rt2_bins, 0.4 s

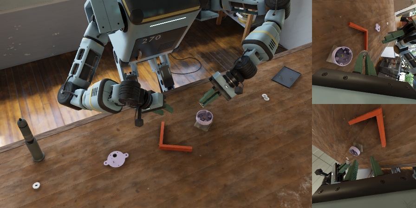R 471 -161 903, 1 68 -74, -57 -60 -56, 36. L 488 6 897, -6 -78 -62, -55 -50 67, 9. Base. Camera 1136 -537 1727, -62 31 -72, 44 90 1

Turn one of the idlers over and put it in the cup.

0 121 107 124 73 130 127 171 127 128 120 175 109 105 254 128 128 128
